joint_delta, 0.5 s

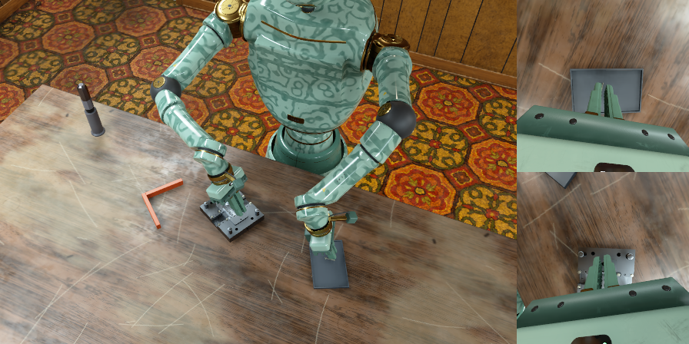R joints 81 22 -77 85 102 -82 4, 561 -9 74, 8 41 -91, 98 -20 -1, 6. L joints 116 20 -142 77 129 -79 172, 569 272 42, -7 33 -94, 97 23 0, 7. Torso joints 242. Base. Camera 1304 407 1279, -57 -27 -77, -41 91 -2

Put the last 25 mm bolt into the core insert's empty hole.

R498499500497499501497494 L493498501496496504500501 B500500500
